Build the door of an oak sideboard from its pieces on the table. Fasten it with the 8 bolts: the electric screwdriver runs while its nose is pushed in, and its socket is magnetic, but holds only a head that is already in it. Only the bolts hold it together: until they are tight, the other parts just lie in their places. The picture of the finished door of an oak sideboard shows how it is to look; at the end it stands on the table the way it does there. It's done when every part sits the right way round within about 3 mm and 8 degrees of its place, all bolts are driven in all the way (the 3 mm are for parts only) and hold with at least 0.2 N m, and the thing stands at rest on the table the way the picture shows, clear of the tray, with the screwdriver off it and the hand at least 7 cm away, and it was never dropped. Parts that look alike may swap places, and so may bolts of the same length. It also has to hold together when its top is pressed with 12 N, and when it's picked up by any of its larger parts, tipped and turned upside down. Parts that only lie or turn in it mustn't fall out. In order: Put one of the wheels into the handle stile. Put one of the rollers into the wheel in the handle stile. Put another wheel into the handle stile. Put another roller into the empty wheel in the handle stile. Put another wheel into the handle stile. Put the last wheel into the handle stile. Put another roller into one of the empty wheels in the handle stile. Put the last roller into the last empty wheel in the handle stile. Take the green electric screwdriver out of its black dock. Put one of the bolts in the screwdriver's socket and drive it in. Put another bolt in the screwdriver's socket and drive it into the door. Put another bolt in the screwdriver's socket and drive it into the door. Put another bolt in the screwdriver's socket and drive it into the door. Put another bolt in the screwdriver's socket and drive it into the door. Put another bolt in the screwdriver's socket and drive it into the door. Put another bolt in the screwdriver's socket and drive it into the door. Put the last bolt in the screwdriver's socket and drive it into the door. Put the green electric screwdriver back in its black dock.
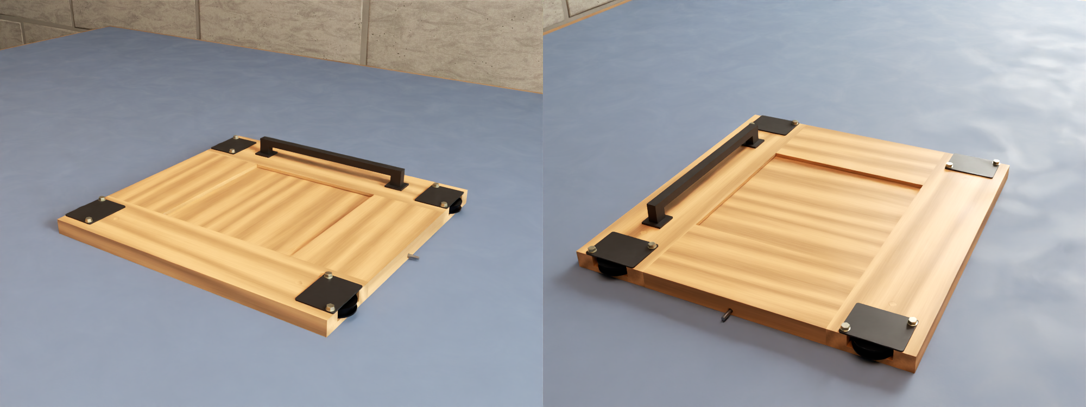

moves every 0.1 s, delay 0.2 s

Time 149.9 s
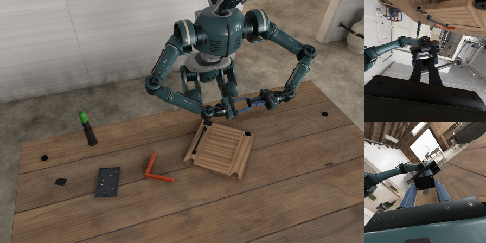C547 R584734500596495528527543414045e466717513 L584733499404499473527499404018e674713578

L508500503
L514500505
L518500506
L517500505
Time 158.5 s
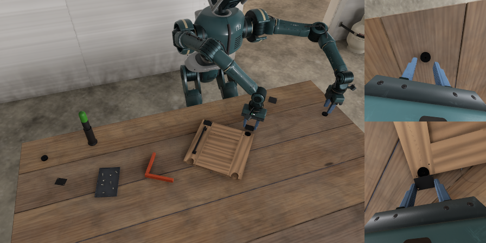C547 R590761483499600499407499536045e532665510 L700764519499600503495503400042e682685587

R496507489499500500500e495512495
R498506491
R499505496499500500500e496508496
R500503499
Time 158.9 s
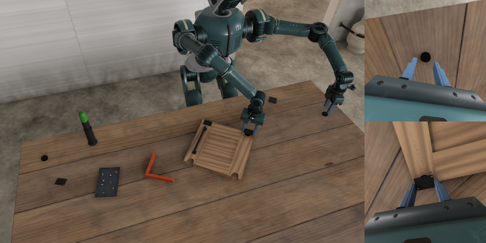C547 R588764478498600497407499536045e530670507 L700764519499600503495503400042e682685587

R500503500e497506497
R500503500
R499502500e496505498
hold
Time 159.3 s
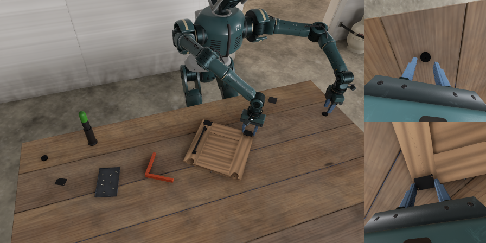C547 R588766478498600497407499536045e529674506 L700764519499600503495503400042e682685587

R499503501
hold
hold
hold
hold
